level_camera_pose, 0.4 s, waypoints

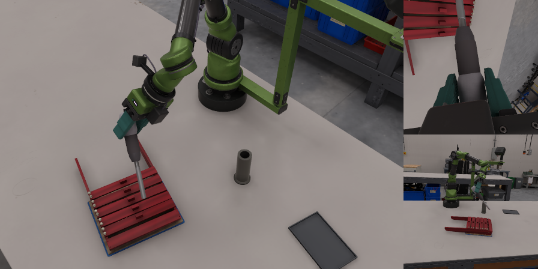R -171 649 626, -57 82 -3, -58 -43 -70, 40. Camera 910, 0 73 68, 100 0 0
R457662407443582497442457430040

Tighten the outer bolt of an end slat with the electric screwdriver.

R444663403430569482489464407001
